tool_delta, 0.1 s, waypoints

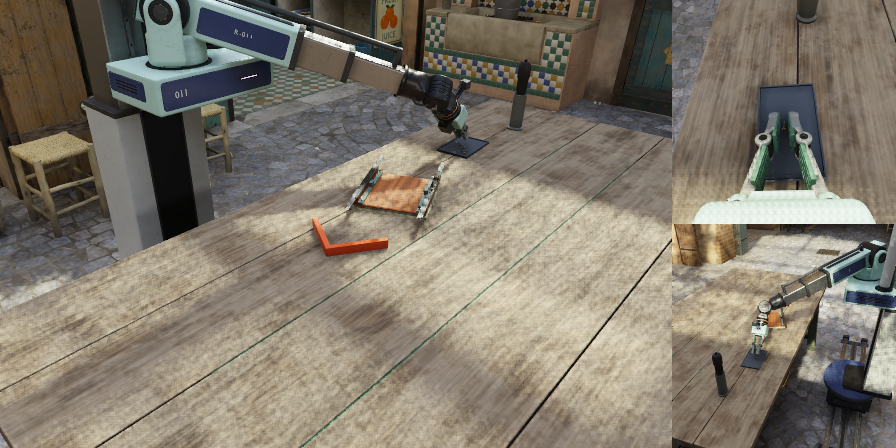R 363 565 1520, 46 69 56, 77 0 -64, 10. Base. Camera 610, 0 50 87, 100 0 0

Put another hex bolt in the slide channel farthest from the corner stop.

R500500500494491506499 B500500500
